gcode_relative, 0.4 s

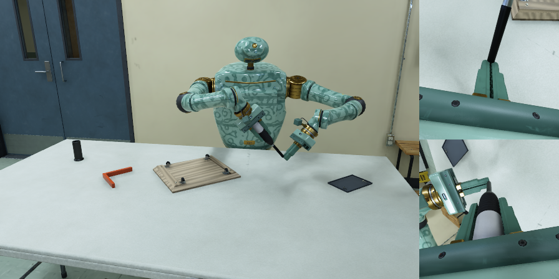R 581 43 199, -17 62 -76, 20 -74 -65, 31. L 555 139 98, 19 -66 -73, -96 -27 0, 2. Base. Camera 1825 -62 578, -95 -9 -30, -9 100 -2

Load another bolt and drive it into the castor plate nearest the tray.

T1 G91 G1 X0.5 Y-3.2 Z2.4 A0.0 B0.0 C0.0 S0.8
T2 G91 G1 X0.2 Y0.2 Z-0.3 A0.1 B0.1 C0.0 S16.7
